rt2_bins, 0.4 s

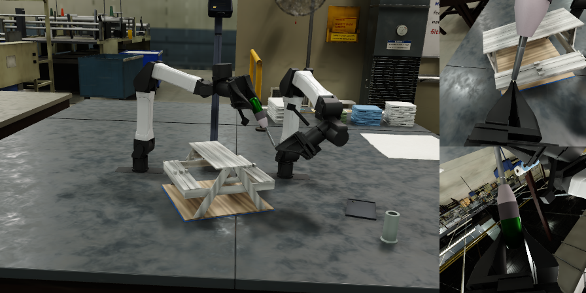R 289 152 331, 83 56 5, -55 79 27, 35. L 327 237 196, 23 -78 -58, -95 -4 -32, 2. Camera 1751 82 589, -96 -3 -27, -4 100 3

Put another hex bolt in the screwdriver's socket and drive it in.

0 128 128 128 114 106 171 169 128 128 128 128 128 128 255
